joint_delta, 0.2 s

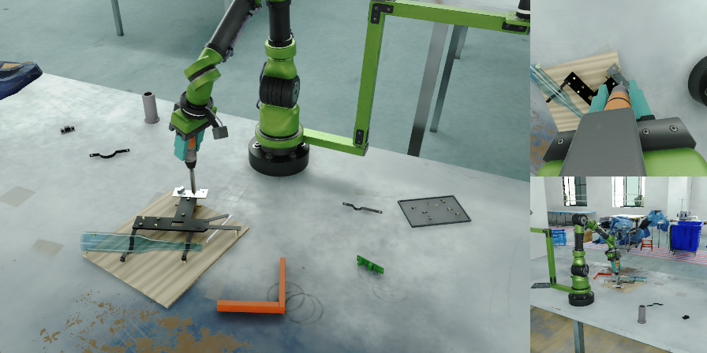R joints -3 -2 -13 127 -41 68 87, 268 -118 164, -7 -31 -95, -98 22 0, 35. Camera 1054 430 787, -73 -33 -60, -41 91 0

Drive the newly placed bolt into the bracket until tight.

R500501500501501497501465
